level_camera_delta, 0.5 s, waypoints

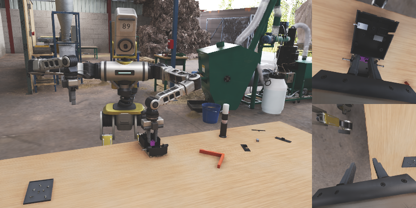R -427 381 1319, 0 100 0, 47 0 -88, 50. L -3 581 1299, 2 100 2, 93 -3 38, 25. Base. Camera 643, 1 28 96, 100 -3 0

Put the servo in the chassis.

R500500500 L502504500499500503475 B500500500
